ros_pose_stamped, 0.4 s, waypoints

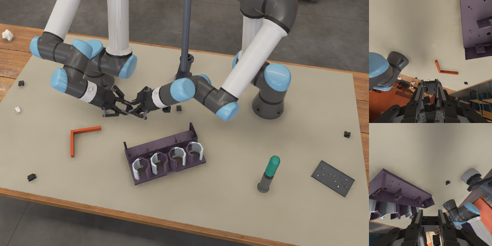R 343 -175 957, -25 66 -71, -93 3 36, 29. L 346 -128 979, -12 -74 -67, 96 8 -27, 30. Camera 1122 219 2011, -58 -11 -81, -19 98 0
right_pose: {position: {x: 0.3426, y: -0.1753, z: 0.9574}, orientation: {x: -0.593, y: 0.708, z: 0.362, w: 0.127}}
right_gripper: {position: 0.0293}
left_pose: {position: {x: 0.3465, y: -0.1278, z: 0.9786}, orientation: {x: 0.577, y: 0.707, z: -0.355, w: 0.202}}
left_gripper: {position: 0.0304}

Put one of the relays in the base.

right_pose: {position: {x: 0.3421, y: -0.1757, z: 0.9573}, orientation: {x: -0.593, y: 0.708, z: 0.362, w: 0.127}}
right_gripper: {position: 0.0196}
left_pose: {position: {x: 0.3461, y: -0.1360, z: 0.9726}, orientation: {x: 0.577, y: 0.709, z: -0.352, w: 0.204}}
